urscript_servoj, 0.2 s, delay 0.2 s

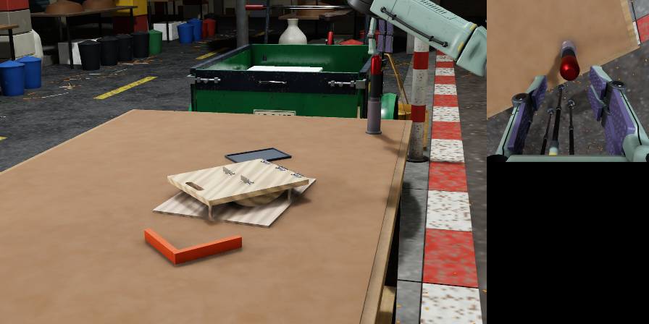R joints 12 115 84 78 66 100 -66, 546 -456 254, 1 0 -100, -46 -89 0, 54. Torso joints 610. Base. Camera 386 1511 483, 27 -92 -28, -96 -27 -2
servoj([0.2121, 2.0071, 1.4731, 1.3672, 1.1597, 1.7447, -1.1560])
rq_move(139)
set_torso([0.610])
set_base([0.000, 0.000, 0.0000])

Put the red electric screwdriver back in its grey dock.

servoj([0.1847, 2.0262, 1.4494, 1.4002, 1.1375, 1.7577, -1.1733])
set_base([0.000, 0.000, -0.0001])
